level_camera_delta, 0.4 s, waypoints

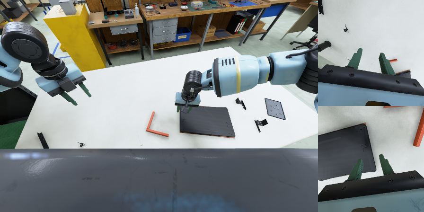R 134 500 308, 0 100 1, -99 0 10, 45. L -311 334 264, 0 100 0, 69 0 72, 47. Base. Head 0 56. Camera 1358, 0 83 56, 100 0 0

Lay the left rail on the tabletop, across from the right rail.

R500500500 L500500500 B497504500
